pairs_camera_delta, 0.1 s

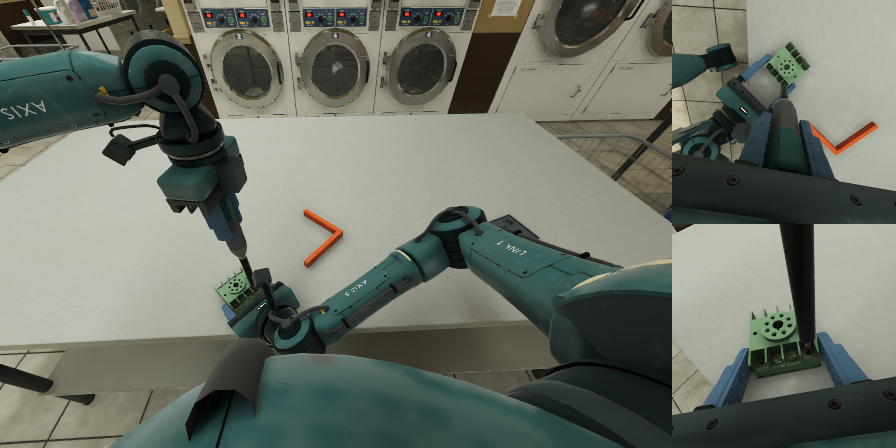R -186 149 522, -65 -10 76, 68 -53 51, 70. L -166 1 394, 0 70 71, 12 -71 70, 29. Base. Head -17 46. Camera 498, 0 -70 -72

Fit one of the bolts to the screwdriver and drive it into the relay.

R: position x=+0 y=-1 z=-1 rotation rx=+0.0 ry=-0.4 rz=+0.0 grip=-35 | L: position x=+0 y=-1 z=-1 grip=-29 | base forward=+0 left=+0 turn_left=+0.0
